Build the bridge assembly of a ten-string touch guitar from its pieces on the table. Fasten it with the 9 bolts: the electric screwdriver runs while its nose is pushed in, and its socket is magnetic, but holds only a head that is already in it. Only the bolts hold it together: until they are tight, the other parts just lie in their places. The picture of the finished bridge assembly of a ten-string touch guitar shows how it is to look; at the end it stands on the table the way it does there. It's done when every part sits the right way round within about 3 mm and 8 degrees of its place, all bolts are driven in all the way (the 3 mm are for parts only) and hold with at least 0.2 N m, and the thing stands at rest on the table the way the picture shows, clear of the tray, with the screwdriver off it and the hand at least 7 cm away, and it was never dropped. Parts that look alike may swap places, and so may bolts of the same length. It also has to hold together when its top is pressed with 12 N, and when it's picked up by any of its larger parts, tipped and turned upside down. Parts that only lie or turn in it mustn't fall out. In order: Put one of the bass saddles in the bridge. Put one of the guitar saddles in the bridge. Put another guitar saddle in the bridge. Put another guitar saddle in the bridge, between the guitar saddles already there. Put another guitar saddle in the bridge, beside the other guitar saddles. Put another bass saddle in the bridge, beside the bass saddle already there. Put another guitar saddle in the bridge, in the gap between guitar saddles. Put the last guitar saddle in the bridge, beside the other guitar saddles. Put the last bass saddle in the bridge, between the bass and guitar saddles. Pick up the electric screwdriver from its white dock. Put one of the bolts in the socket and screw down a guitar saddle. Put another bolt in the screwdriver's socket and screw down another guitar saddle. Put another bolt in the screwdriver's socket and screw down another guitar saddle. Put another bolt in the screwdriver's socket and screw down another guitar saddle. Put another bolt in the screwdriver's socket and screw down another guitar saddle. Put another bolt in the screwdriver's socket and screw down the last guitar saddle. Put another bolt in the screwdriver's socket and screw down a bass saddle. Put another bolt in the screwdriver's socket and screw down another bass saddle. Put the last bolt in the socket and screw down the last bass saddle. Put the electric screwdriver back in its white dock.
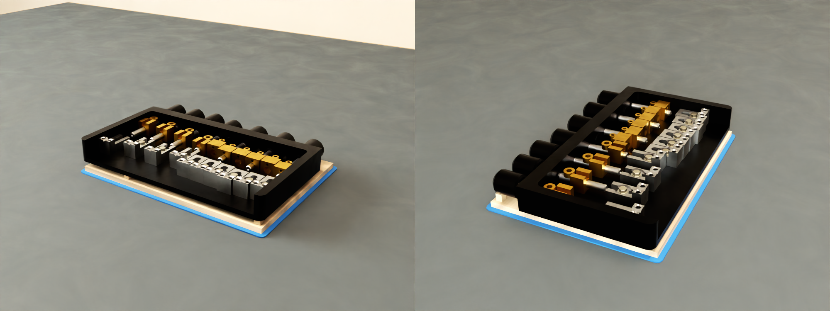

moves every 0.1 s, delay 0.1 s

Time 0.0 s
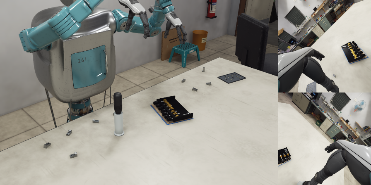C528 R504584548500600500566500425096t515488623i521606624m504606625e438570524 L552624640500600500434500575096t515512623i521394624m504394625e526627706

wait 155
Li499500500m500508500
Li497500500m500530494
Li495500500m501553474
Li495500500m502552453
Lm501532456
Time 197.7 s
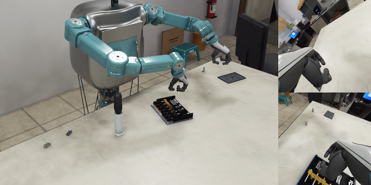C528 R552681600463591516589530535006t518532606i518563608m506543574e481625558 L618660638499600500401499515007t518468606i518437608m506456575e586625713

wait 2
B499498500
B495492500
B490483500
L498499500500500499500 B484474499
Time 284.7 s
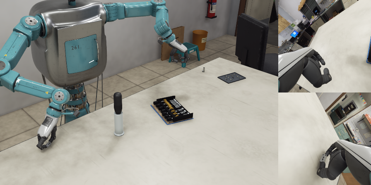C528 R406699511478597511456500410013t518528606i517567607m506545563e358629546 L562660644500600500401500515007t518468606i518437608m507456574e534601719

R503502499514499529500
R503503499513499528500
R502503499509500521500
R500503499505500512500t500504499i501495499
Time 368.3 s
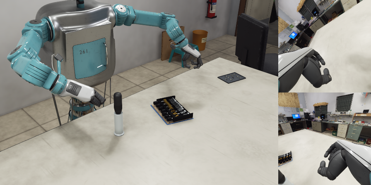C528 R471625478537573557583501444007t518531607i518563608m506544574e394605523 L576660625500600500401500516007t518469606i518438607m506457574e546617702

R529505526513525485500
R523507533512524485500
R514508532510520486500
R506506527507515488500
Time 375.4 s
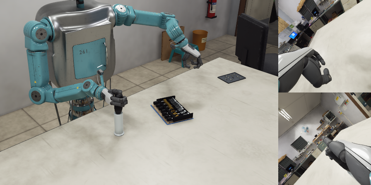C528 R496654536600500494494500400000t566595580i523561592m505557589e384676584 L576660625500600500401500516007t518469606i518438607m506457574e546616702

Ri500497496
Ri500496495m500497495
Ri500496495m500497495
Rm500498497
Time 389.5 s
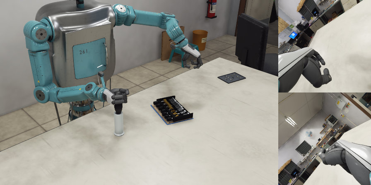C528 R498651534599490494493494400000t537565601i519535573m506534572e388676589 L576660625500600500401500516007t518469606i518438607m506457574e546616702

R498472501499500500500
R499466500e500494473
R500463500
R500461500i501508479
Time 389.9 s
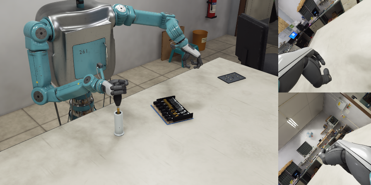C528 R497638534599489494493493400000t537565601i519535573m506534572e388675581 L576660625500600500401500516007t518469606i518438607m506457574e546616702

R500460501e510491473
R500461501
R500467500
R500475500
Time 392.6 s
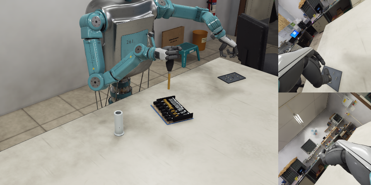C528 R558616574599490494494493400000t537565601i519535573m505533572e456670607 L637660665499600500401500515007t518469606i518438607m506457574e607616742

B508554501
B507549500
B506542500
B505534500
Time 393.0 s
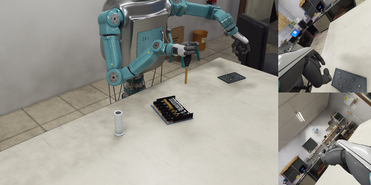C528 R579616588599490494494493400000t537565601i519535573m506533572e478670621 L658660679499600500401499515007t518469606i518438607m506457574e628616756

Ri502508479 B504526500
B503517500
B501508500
hold
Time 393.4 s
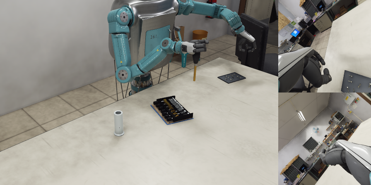C528 R590616595599490494494493400000t537565601i520535573m506533572e488670627 L669660686499600500401499515007t518469606i518438607m506457574e638616762

Rm501510482
hold
hold
hold
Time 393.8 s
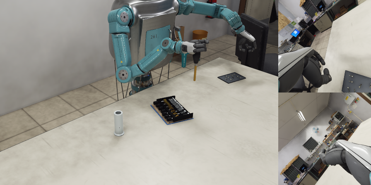C528 R590616595599490494494493400000t537565601i520535573m506533572e488670628 L669660686500600500401500515007t518469606i518438607m506457574e639616762

Rt497509495
hold
hold
hold
hold
Ri501508479m500510482
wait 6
Rm501510482
hold
Ri502508479
hold
hold
Rm502510483
hold
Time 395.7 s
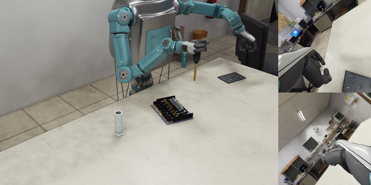C528 R590616595599490494494493400000t537565602i520535573m506533572e488670628 L669660686500600500401500515007t518469606i518438607m506457574e639616763

hold
hold
hold
hold
hold
hold
Rm501510482
hold
Rt497508495
hold
hold
hold
hold
Rm500510483
hold
hold
hold
hold
hold
hold
hold
hold
Rm501510483
hold
hold
Ri501508480
hold
hold
hold
hold
Rm502510483
hold
hold
Ri502508480
hold
hold
hold
hold
Rm501510482
hold
hold
hold
hold
hold
Rm500510483
hold
hold
Rt496507495
hold
hold
Rt497507496
hold
hold
Rm501510483
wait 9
Rm502510483
hold
hold
hold
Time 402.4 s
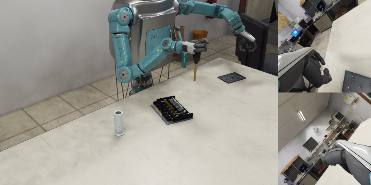C528 R590616595599490494494493400000t537565601i520535573m505533572e488670628 L669660686500600500401500515007t518469606i518438607m506457574e639616763

hold
hold
Rm501510483
hold
hold
hold
hold
hold
Rm500510483
hold
hold
hold
hold
hold
hold
Rt498507496
hold
Rm501510483
hold
hold
hold
Rt497507496
hold
hold
hold
hold
hold
hold
Ri501509480
hold
hold
hold
Rt497507496m502510483
hold
hold
hold
hold
Rm501510483
hold
Rt496507496i502509480
hold
hold
hold
hold
hold
hold
Rt497507496m500510483
hold
hold
hold
hold
Rm501510483
hold
hold
hold
hold
hold
hold
hold
Rt498507495
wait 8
Rm502510483
hold
Ri503509480
Rm501510483
Rt497507497
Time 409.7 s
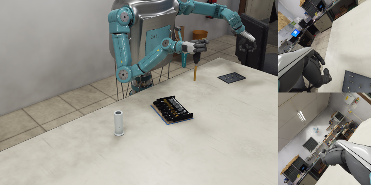C528 R590616595599490494494493400000t537566601i520534573m506533572e488670628 L669660686500600500401500515007t518469606i518438607m506457574e639616763

hold
Ri502509480
hold
hold
hold
Rm500510483
hold
Ri501509480
Rt496508495
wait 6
Rt496507495m501510483
hold
Ri502509480
hold
hold
Rt497506497
hold
hold
hold
hold
Ri503509481
hold
L501503499499502500500
Rt497506497 L504511495498507500500
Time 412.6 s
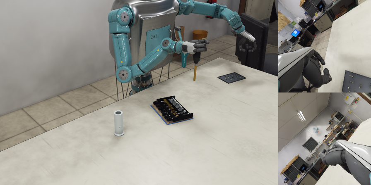C528 R590616595599490494494493400000t536566602i520535573m505533572e488670628 L669660686500600500401500515007t518469606i518438607m506457574e639616763

L507522491497513500500
L508532489495518499500
Rt498506496 L507538490494522500500t500498500
L507540491493523501500i500502500m500500499
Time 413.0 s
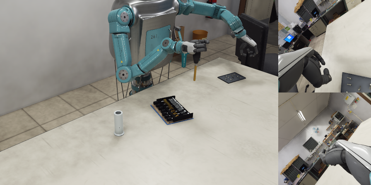C528 R590617595599490494494493400000t537565602i520535573m505533572e488670628 L671669682499600496405501532007t518469606i518438607m506457574e638618765

L506541493493523501500t500496499i500504499m500500497
Rm501510483 L504542494493523501500t501495498i501505498
L503539496494521501500t501495498i501504498m500500497
L503531499495516501500i500503499m500500497
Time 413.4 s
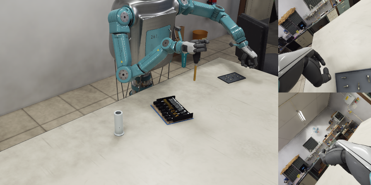C528 R590616595599490494494493400000t537566601i520534573m505533572e488670628 L674686678495599488421503562002t518465605i518441606m506457572e636621767

L502521500497511501500i500502500m500500497
Rt497505497 L501510500t499504502i499497502m500500503
Ri502509481 L500502500499502500500m500500505
hold
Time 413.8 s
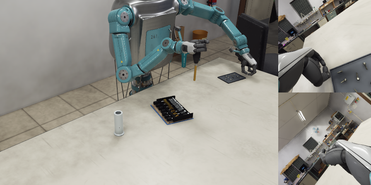C528 R590616595599490494494493400000t537566601i520534573m506533572e488670628 L674696678491598485433505574000t518462604i519443606m507457569e635624765

Li500499501
L500500500
hold
hold
hold
Ri501509481
hold
hold
Rt497505498
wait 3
Rt496505497
hold
L497500502500499500500
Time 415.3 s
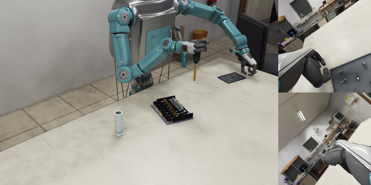C528 R590616595599490494494493400000t537565602i519534573m506533572e488670628 L674696678491598484433506574003t518466606i518440608m507457574e635624766

L486501506501498501500
Ri502509481 L475503510501498501500
L469505512501498501500
L471507511501498501500
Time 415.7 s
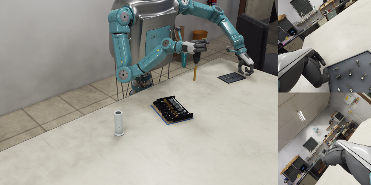C528 R590616595599490494494493400000t536565602i519534573m506533572e488670628 L669696680490598485432505573003t518466606i518440608m507457574e634623769

Rt497506497 L483508506
L494508502
L499507499
Ri503509481 L500506499
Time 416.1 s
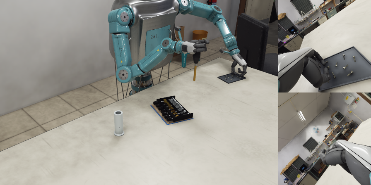C528 R590616595599490494494493400000t536565602i519534573m506533572e488670628 L661700683490598485430504572003t518466606i518440608m507457574e633623772

L500506500
L501506501
Rt498506496 L501505501t500500501
hold
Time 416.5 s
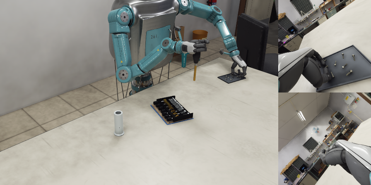C528 R590616595599490494494493400000t536565602i520534573m506533572e488670628 L661701683490598485430504572003t518466605i518440608m507457574e633624771

L500505500t500499501
Lt500497500i500503499
Lt500494498i501506497m500500497
Lt500493497i501507496
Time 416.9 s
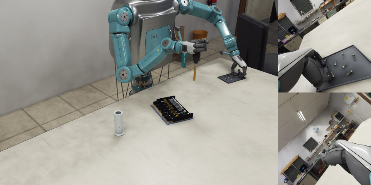C528 R590616595599490494494493400000t537565602i520534573m506533572e488670628 L661701683490598485430504572002t518465605i518441608m507457574e633624771

Rm501510484 Li501506497m500500497
L499504501t500497499m500500497
Ri502509481 Lt500497499i500503500m500500497
Lt500496499m500500497
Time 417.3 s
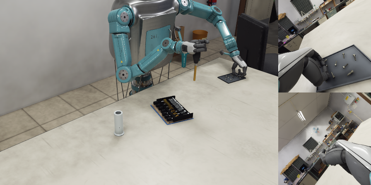C528 R590616595599490494494493400000t537565602i520534573m506533572e488670628 L662702683490598485430504572000t518461604i519446605m507457570e633624771

Li500504500m500500497
Lt501495498i501504499m500500497
Rm500510484 Li501505498m500500497
Li501505498m500500497
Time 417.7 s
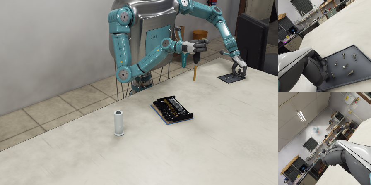C528 R590616595599490494494493400000t537565602i520534573m506533572e488670628 L662702683490598485430504572000t518460604i519446606m507456566e633624771

L498503501t500495498m500499498
L498501501
L498499501m500499499
L499496500i501506498
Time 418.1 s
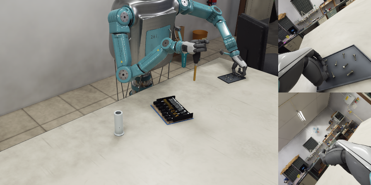C528 R590616595599490494494493400000t537565602i520534573m505533572e488670628 L662702683490598485430504572000t518460604i519446606m507456563e633624771

L500493500t501494497
L500490500i501506497
L500490500
Ri501509481 L500494500
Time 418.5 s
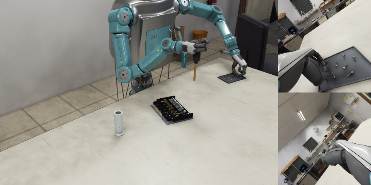C528 R590616595599490494494493400000t537565602i520534573m505533572e488670628 L661699683490598486430503572000t518460605i520447607m507455563e633623772

Rm501510484
hold
Rt497506497
hold
Ri502509481
hold
L500500499
R502498501501500500500 L502499491498499503500e503500494
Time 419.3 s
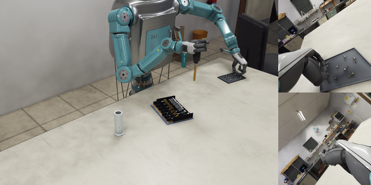C528 R590616595599490494494493400000t537565602i519534573m505533572e488670628 L661697683490598485430503572000t518460605i519447607m507455563e633622772

R504496503503500499500e506498497 L503498481495499506500
R508495504505500499500e510497495 L502497471493499509500
R510495506506500498500e513497497 L500497465491498512500
R510495507506500498500e513497500 L496494462490498513500t501494497
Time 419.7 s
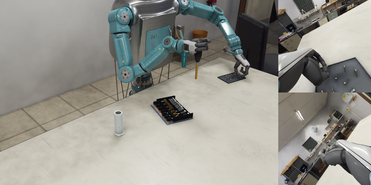C528 R592615596599488494494499400000t537565602i519534573m505533572e491669627 L662697673480595478429501570000t518460605i519447607m507455563e635624767

R510496507506500498500e512497500 L491492462490498513500
R511498507506500498500e512498501 L486490463490498512500
R511499507506500497500e512498502 L482490465490498512500
R511500508507500497500 L479490467489498512500
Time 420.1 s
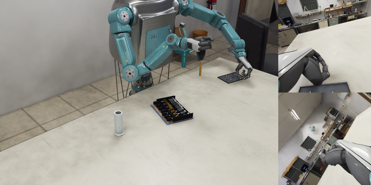C528 R597614599598484493494508400000t537565602i519534573m505533572e496668628 L656693657463586464427498568000t518460605i519447607m507455563e636629758

R510501507507500498500 L475490468489498513500i501506496
R511502508506499498500i503509481 L471491472490498513500
R511502507506500498500e511501510 L469490476490498513500
R511503507507500498500 L467489480489498513500
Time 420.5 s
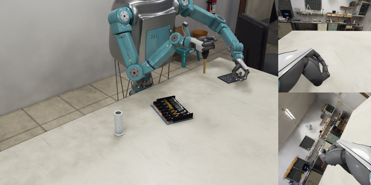C528 R601614602598480492495517402000t537565602i520534573m505533572e502668632 L645688643450571451426494567000t518460605i519447607m507455563e635634752

R511504508507500497500 L466488483489498513500
R510505508506500497500e508500509 L464488487489498513500
R510505507506500498500e507499504 L462488490489498512500
R511506507507500498500e507497499 L460489495490498512500
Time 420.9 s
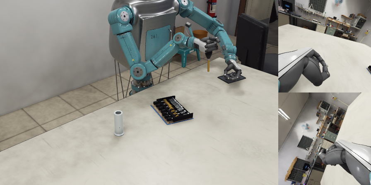C528 R606616605597477489496527404000t537565602i520534573m506533572e506668637 L629683636440552439425490566000t518460605i519447607m507455563e632640751

R511507508507500498500i502509481e506497497 L460489500490498513500
R511507508506500497500e505496495 L465488503491498511500
R510508507506500497500e505496494 L470487502492499509500
R509507505506500498500e504497494 L481489499
